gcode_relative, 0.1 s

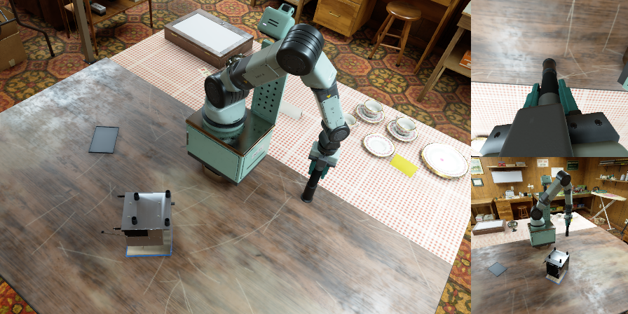R -77 341 160, 0 0 -100, 26 -97 0, 35. Camera 862 542 1198, -58 -33 -75, -59 80 10

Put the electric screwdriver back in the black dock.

G91 G1 X0.0 Y0.0 Z0.0 A0.0 B0.0 C0.0 S54.2
